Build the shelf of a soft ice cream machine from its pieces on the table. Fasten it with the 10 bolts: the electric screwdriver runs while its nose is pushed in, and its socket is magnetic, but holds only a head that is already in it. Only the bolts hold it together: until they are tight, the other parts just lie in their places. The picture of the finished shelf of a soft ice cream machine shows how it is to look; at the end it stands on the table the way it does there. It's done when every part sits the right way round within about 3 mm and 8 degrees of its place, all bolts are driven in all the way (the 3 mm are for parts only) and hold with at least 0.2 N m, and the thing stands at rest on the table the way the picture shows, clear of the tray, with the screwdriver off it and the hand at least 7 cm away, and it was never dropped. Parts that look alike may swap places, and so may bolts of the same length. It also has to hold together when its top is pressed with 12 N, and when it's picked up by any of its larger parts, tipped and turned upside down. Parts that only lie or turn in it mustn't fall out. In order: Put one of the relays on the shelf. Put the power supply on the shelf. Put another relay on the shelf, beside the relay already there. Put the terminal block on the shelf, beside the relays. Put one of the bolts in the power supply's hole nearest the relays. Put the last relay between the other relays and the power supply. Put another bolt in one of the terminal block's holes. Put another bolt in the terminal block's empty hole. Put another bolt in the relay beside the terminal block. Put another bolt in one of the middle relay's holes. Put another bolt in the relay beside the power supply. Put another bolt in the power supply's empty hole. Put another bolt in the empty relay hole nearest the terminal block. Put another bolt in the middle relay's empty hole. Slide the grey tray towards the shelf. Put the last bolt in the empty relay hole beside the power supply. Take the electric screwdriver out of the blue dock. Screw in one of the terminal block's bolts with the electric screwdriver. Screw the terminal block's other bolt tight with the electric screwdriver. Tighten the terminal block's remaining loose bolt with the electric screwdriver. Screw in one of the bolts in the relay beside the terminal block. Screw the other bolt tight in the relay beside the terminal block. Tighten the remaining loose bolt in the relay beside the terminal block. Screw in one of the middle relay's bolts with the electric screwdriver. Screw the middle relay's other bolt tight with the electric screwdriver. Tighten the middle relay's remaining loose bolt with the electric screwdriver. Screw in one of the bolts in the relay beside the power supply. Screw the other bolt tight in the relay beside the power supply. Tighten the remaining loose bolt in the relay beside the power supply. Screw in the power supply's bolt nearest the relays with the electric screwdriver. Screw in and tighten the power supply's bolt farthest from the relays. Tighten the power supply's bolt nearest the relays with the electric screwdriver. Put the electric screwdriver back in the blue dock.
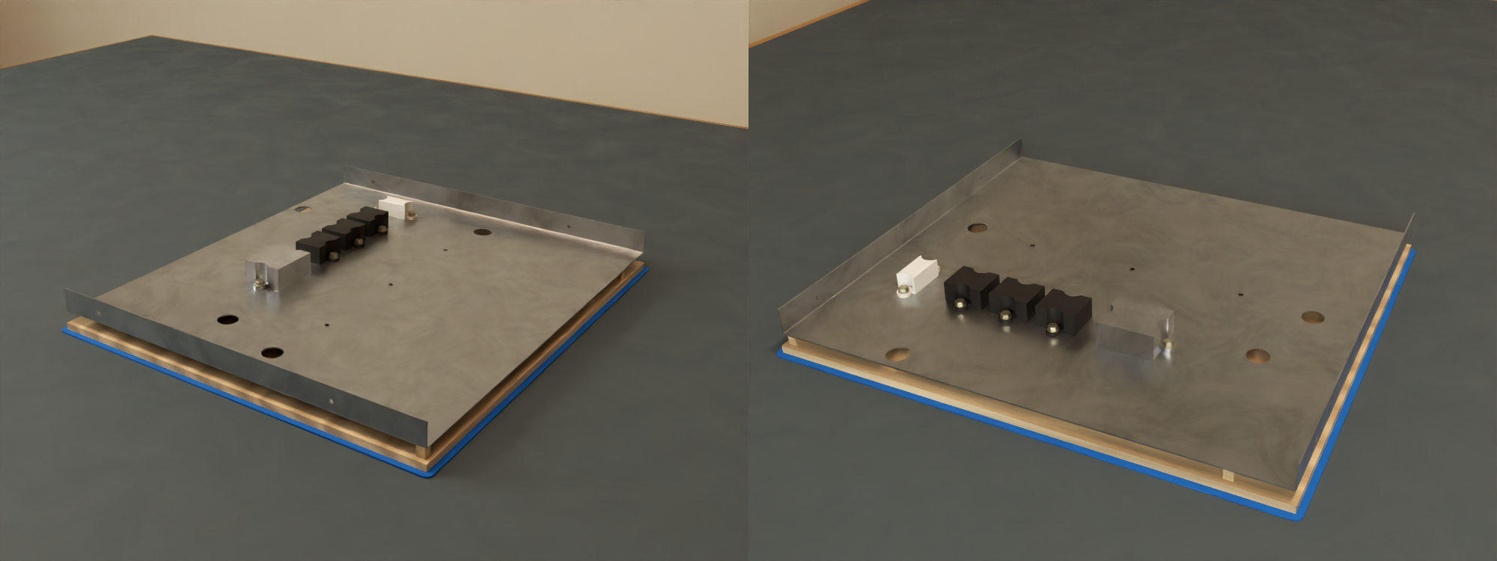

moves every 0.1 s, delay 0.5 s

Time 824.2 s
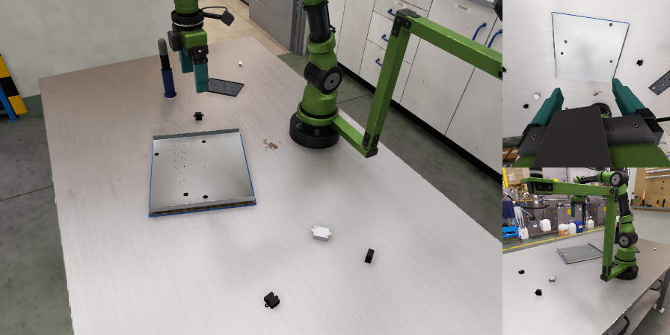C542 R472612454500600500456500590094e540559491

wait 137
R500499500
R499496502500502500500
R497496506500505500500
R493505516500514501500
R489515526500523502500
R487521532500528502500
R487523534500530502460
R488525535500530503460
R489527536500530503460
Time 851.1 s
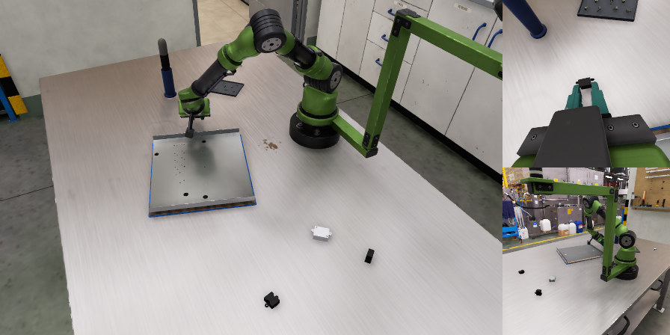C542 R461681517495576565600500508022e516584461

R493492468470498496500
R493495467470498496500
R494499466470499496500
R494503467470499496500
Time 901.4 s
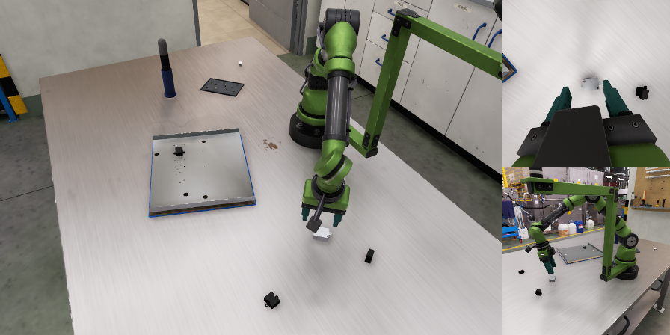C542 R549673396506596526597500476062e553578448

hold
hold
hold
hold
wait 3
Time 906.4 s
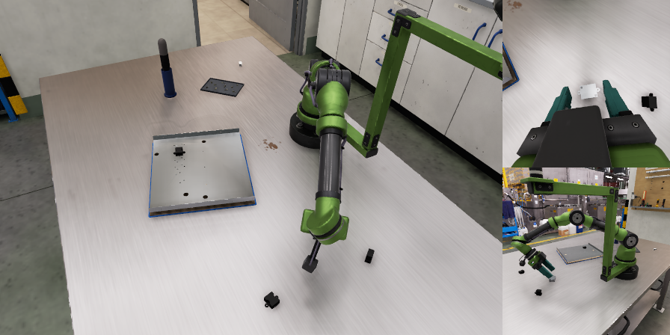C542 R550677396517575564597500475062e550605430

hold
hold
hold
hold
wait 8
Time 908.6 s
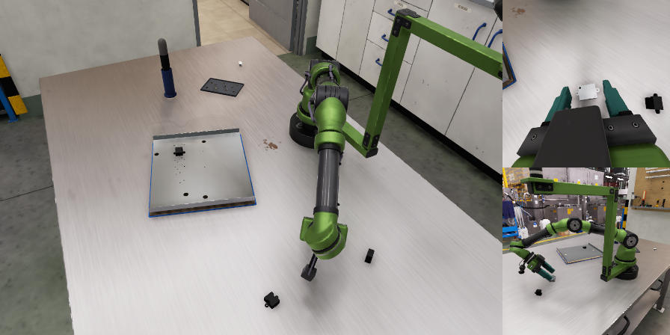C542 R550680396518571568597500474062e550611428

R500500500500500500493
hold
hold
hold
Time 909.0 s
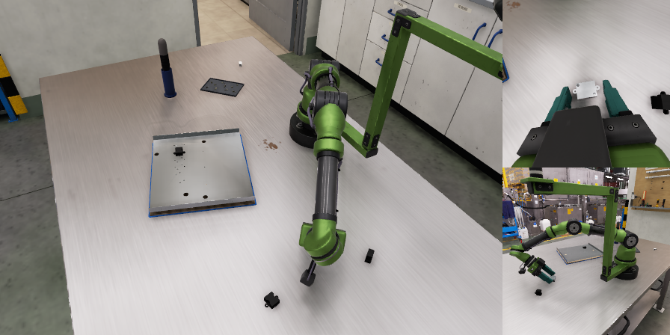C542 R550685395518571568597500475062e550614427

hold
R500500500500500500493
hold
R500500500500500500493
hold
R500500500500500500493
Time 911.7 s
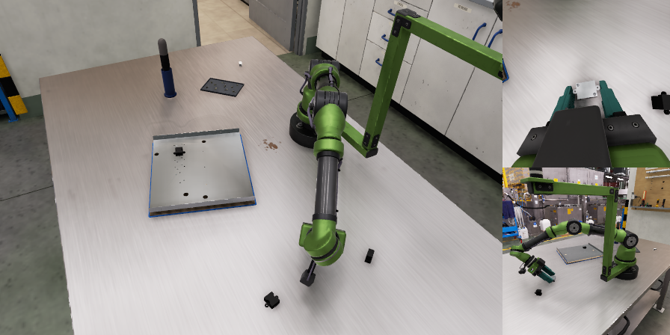C542 R550685395518571568597500474050e550614427

R487494502487470497500
R487494501488470496500
R487496502488471495500
R488497502489471493500
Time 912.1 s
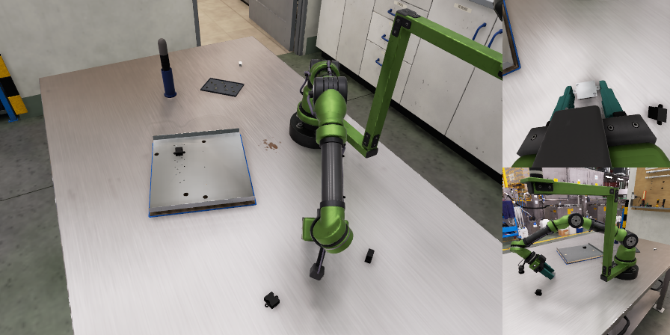C542 R547680396504577564600498496050e549605430

R489498502490470492500
R488498502491470491500
R488499502492471490500
R488500502493471489500
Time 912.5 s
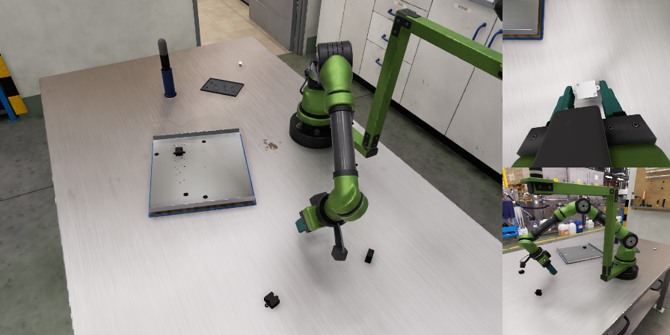C542 R542678397482588545591498540050e550589439

R488500502495470488500
R488500502496470487500
R487500502497471487500
R487500502499471487500
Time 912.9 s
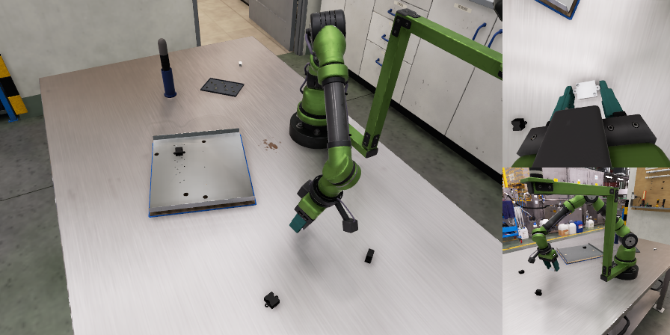C542 R536677399478595521564498577050e546577450

R488501503501470487500
R488501503501470487500
R488500502503470487500
R487500502505470488500e473521496
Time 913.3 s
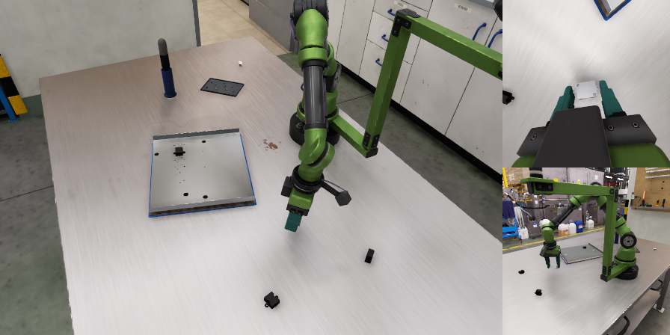C542 R532677399488599506530497595050e537573459

R487501503506470489500
R488502504507470489500
R489502503508470490500
R488502503509470491500
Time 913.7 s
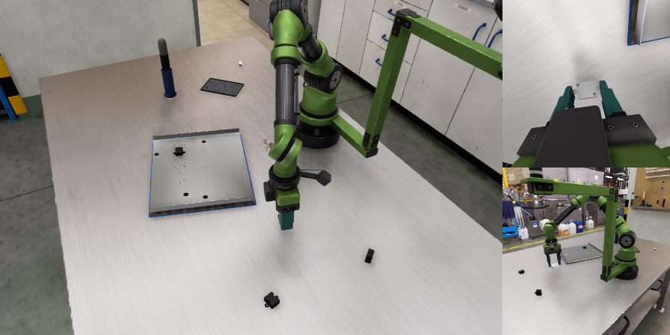C542 R526677401508600504480498598050e526576462

R487503503510470492500
R488504503511470493500
R488505504512470495500
R488505504513469497500
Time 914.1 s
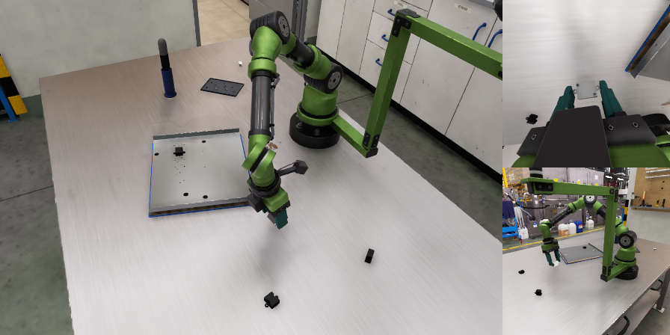C542 R521677402520597517444497582050e516585459

R488506503513469498500
R488507503513470498500
R488507502513472499500
R490506501511475500500
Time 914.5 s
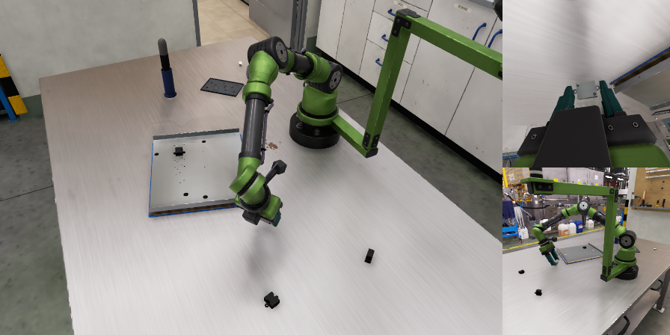C542 R515679403519589542410498544050e516596449

R494507500507484500500
R497507500503492500500
R498504500
hold
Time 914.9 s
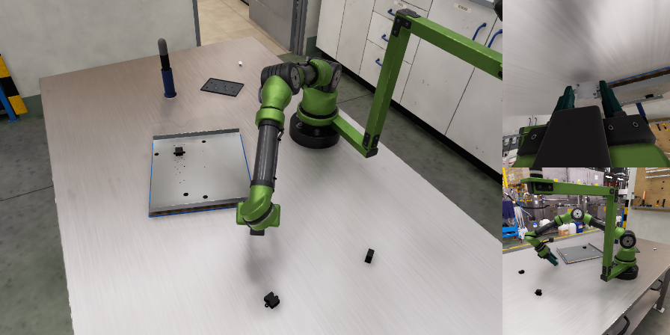C542 R510681405498578563400498500050e524605439

hold
hold
hold
hold
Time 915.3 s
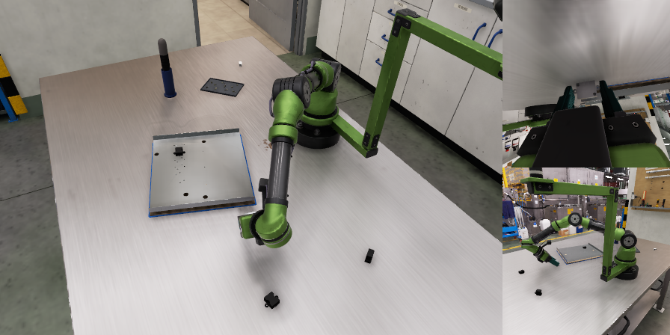C542 R507684405482570569403500475050e529609435

R500502500500500500515
R500502500500500500512
hold
R500502500499500500500
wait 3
R500499501496500499500
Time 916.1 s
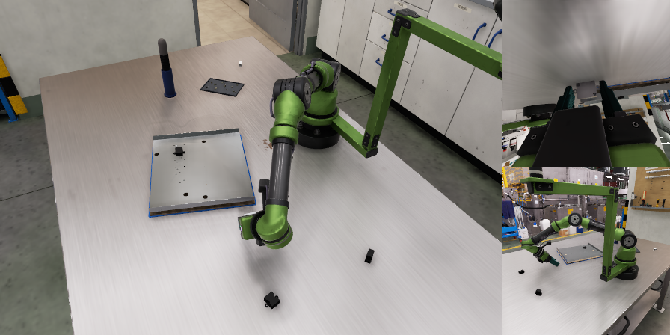C542 R507684405481570569403500474050e529610434

R499497501491500497500
R499495501484500495500e475471527
R499494501476500493500
R499493501472500492500
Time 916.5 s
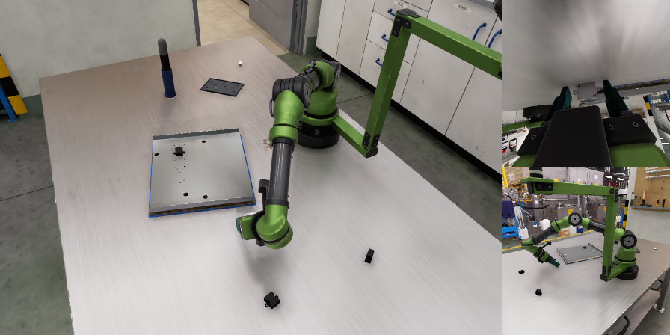C542 R507685405481570569403500474062e529610435

R500493501471500492503
R500495501470500491500
R500497501470500491500
R500499501470500491500
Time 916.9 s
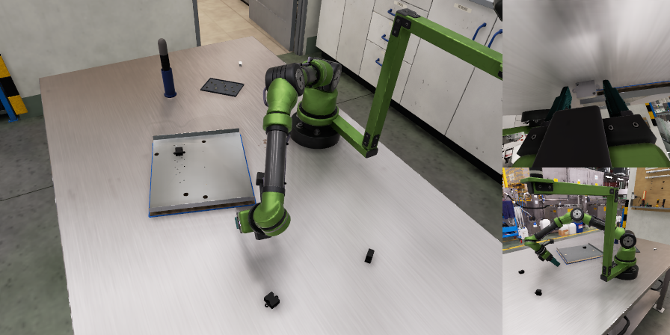C542 R506684406484579559404500474062e523602441

R500501501470500491503e479493554
R499503500470500491495
R499504500470500491500
R499506501470500492500
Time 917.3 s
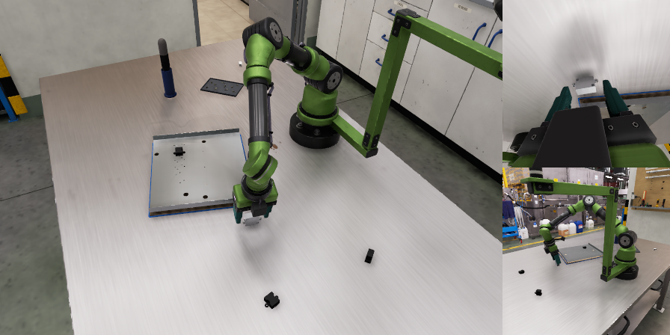C542 R506681406494598519404500474062e512587463

R499507501471500492500
R499505500476500493500
R499502500483500495500
R500501501490500498500
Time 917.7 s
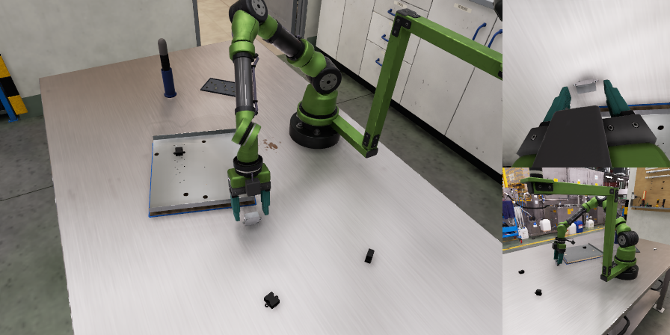C542 R506682407507596475403500474065e503583486

R500501500
hold
hold
hold
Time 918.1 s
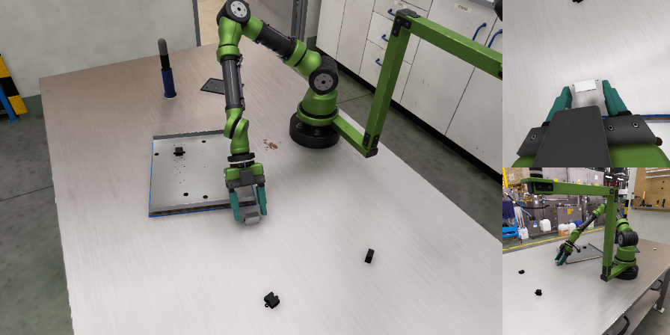C542 R506684407517577438403500474060e493593505

hold
hold
hold
hold
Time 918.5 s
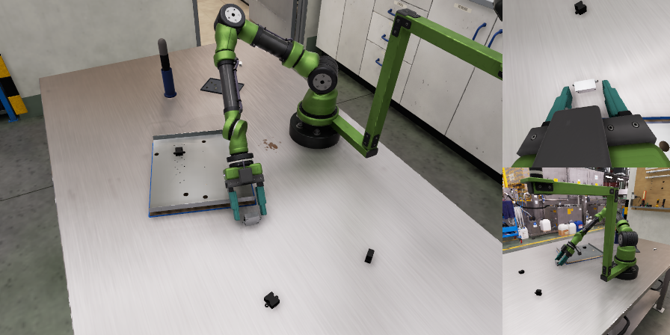C542 R506684407518571432403499474060e491598509

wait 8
R500500501
R499499501500499499500
R499500501
R500502500
R501503500
hold
hold
R500500500500500500493
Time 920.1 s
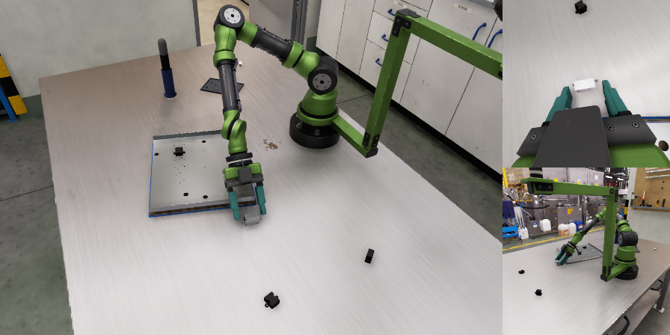C542 R506684407519571432403500474060e491599510

hold
hold
R500500500500500500493
hold
R500500500500500500493
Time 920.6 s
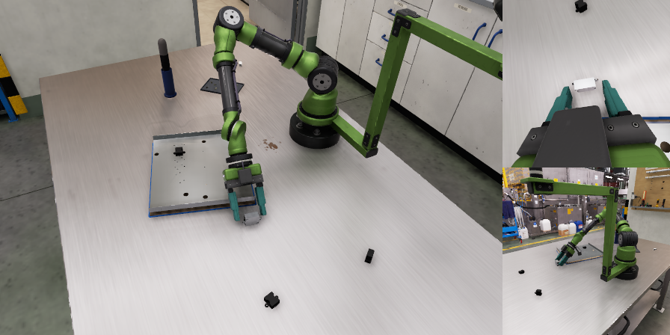C542 R506685408519571432404500473060e490600510

hold
R500500500500500500493
hold
R500500500500500500493
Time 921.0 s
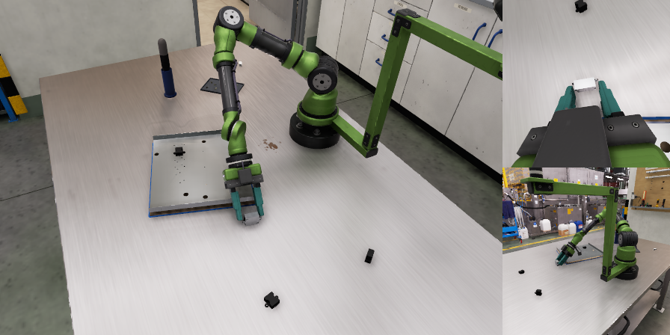C542 R506685408519571432404500473046e490600510

hold
R500500500500500500493
hold
hold
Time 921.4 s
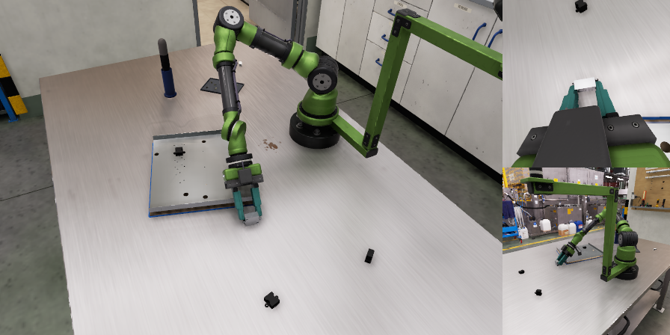C542 R506685408519571432404500473035e490600510

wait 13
R500499500
R499493500501499500500
R496487502503497502500
R488484508509491506500
R481482513515485509500
R477481516518481510500
R475482518519480511500
R474483519519479513500
R474485518519479514500
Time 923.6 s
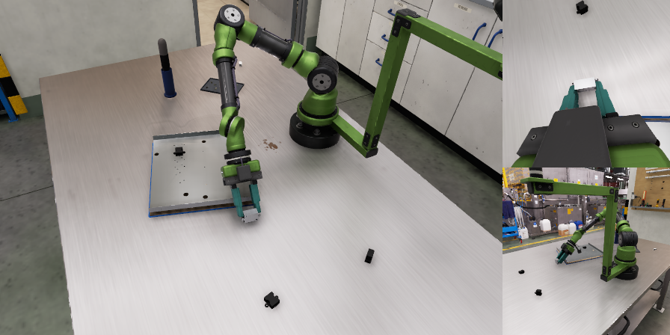C542 R504681408520574435405499470035e491599512

R473488518518479516500e511482477
R472491519516479517500
R472493519514480518500
R473495519513480520500
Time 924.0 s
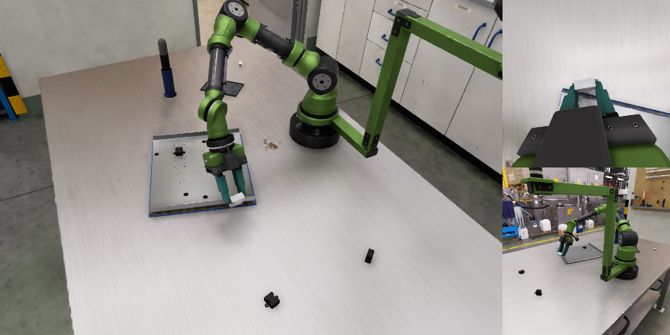C542 R494673416521591463417497444035e493595510

R473498518511479521500
R473501518510479521500
R473503518508480522500
R473505518506480522500
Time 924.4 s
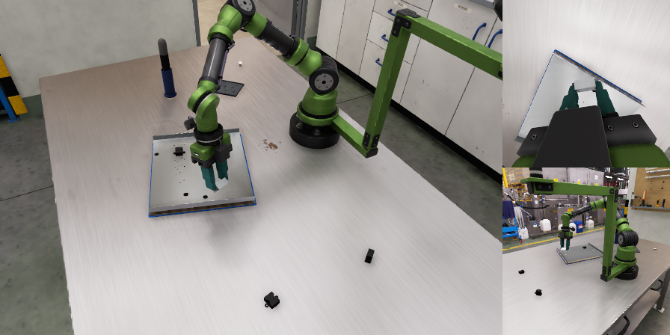C542 R484669423508599489436497423035e497587501

R473508518504480522500e508491507
R473510518503480523500
R475510517502480523500
R478510515501482520500e499500507
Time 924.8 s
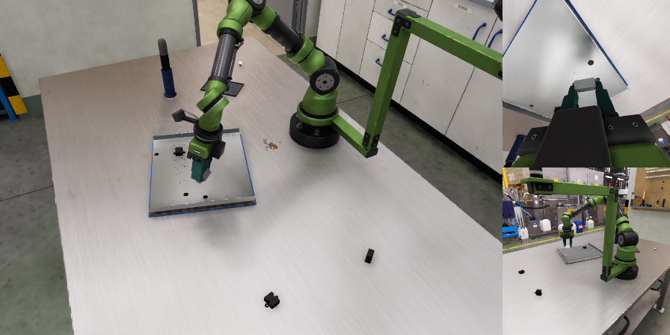C542 R471668432475597506468497405035e504580497

R486511510501488513500
R494509504501494507500
R498505501500497503500
hold
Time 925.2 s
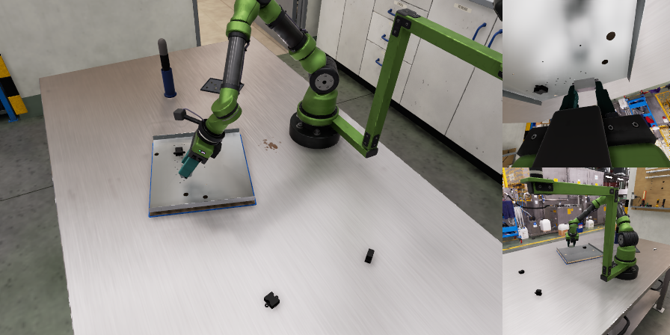C542 R461671439446584501495497400035e508576499

hold
hold
hold
hold
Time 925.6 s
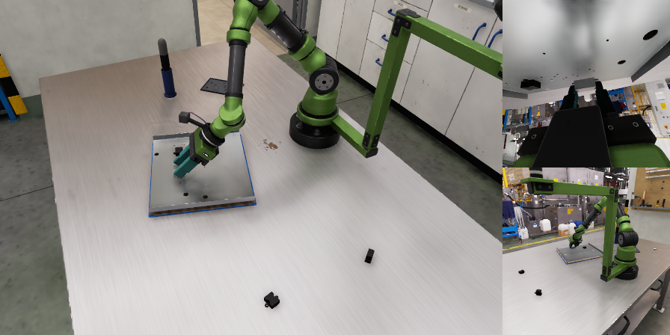C542 R455676444431571490515501401035e506577500

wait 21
R500502500
R500505500
R500507500
R500507500
R500506500
R500505500
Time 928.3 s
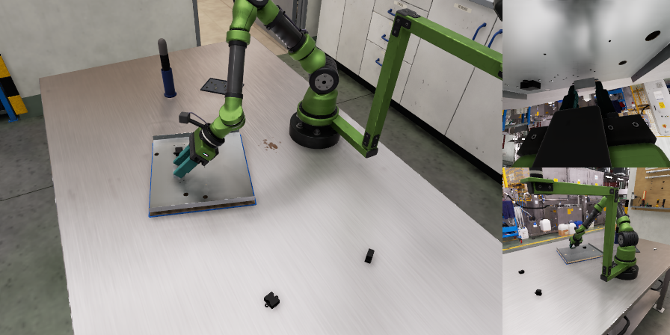C542 R454676444430571489515500401035e506577501

R500504501
hold
hold
hold
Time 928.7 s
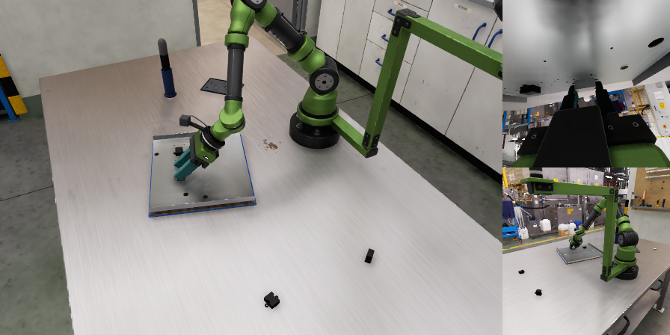C542 R454679444430571489515500401035e504579500

hold
hold
hold
hold
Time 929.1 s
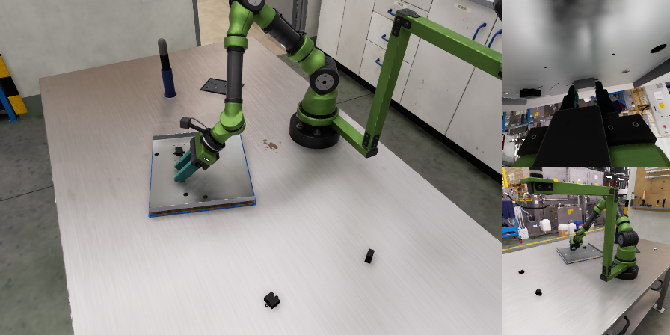C542 R454680444430571489516500401035e503580500

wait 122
R499500500500501500514
R500500500500501500509
hold
R500496500
R500488500
R504482494500502498500
R510480484501505495500
R517481473501508492500e508494485
R523483466501511489493
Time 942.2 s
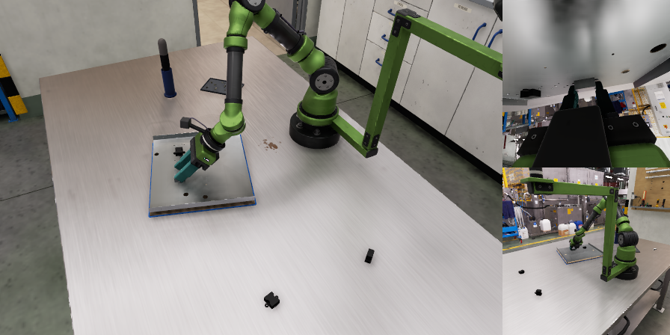C542 R454680444430571490515500401041e503580500

R527486461500513487500
R529489458500513487500e496510471
R531493457499514486500
R531496457498514486500
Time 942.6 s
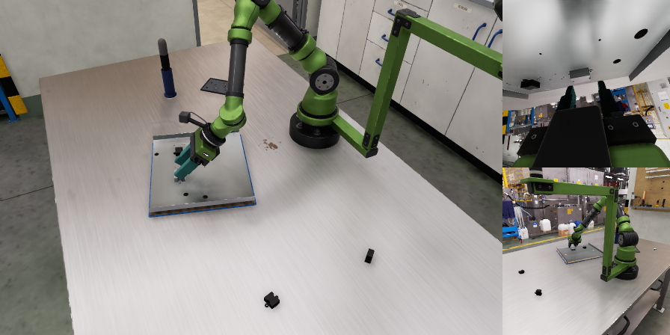C542 R456674441432573492511500401044e508576498

R530497457497514486500
R530499457497514487500e497521467
R530501456496514487500
R530503456495514487500
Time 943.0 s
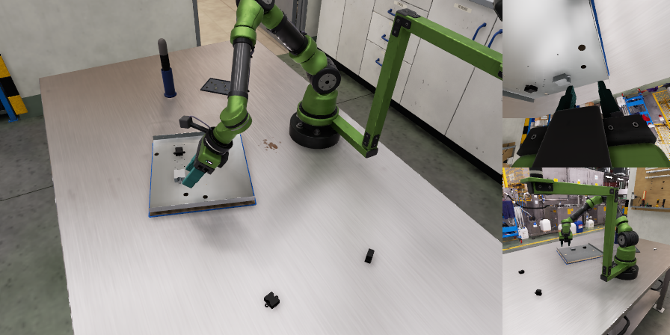C542 R467667424446584504493500400044e508577488

R530504456494514487503
R530506456493514487500
R530508455493514488500e504528471
R530509454492514488500
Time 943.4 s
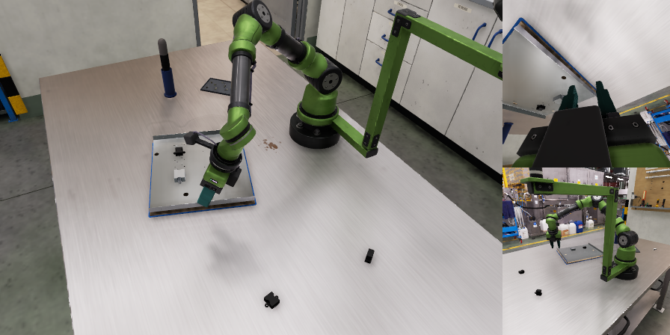C542 R480666405466594510472500404037e507585473

R530511455491515488503
R529513456490514489495
R528515458490513490500
R526516460491513491500
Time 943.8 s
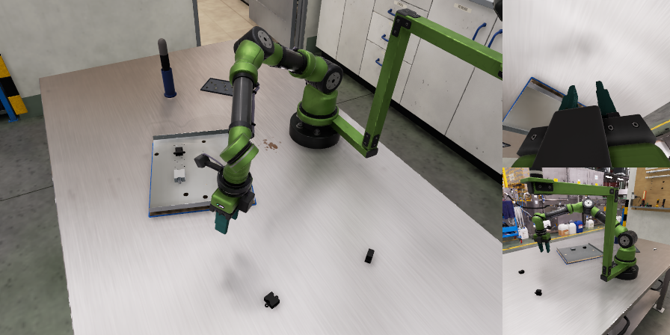C542 R493668386488599507452500412037e508595458

R520515468492511493500
R513511478494507496500
R507505487496504498500
hold
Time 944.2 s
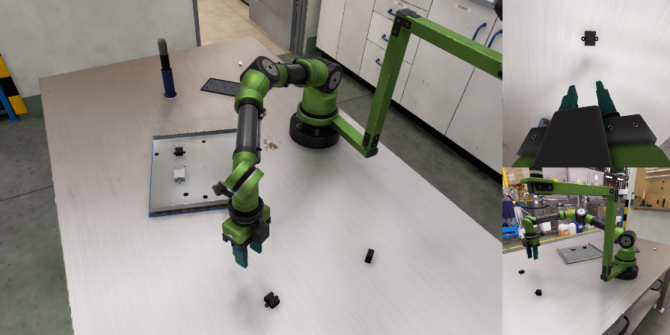C542 R506672367506600496434500425035e512607446

hold
hold
hold
hold
